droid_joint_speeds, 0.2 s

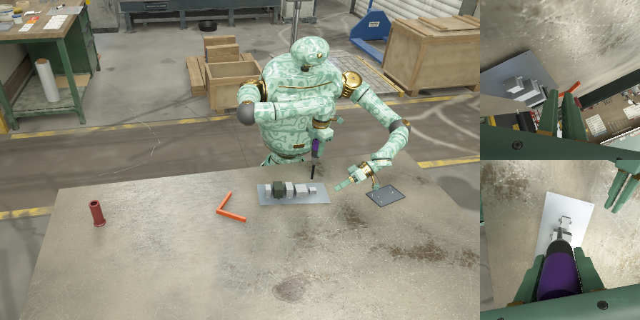R joints 115 20 -87 107 -116 115 -60, 438 -39 226, 1 0 -100, 94 33 1, 37. L joints 73 37 -69 92 123 -60 101, 543 31 99, 2 -82 -57, 74 -37 56, 7. Torso joints 229. Base. Camera 1588 -602 1090, -79 17 -59, 20 98 1

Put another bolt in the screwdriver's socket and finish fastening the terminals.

[-0.25, -0.03, -0.09, 0.15, -0.16, -0.18, 0.35, 0.81, 0.15, 0.27, -0.03, 0.17, -0.17, -0.55, -0.60, 0.92, -0.001, 0.000, 0.000, 0.00]
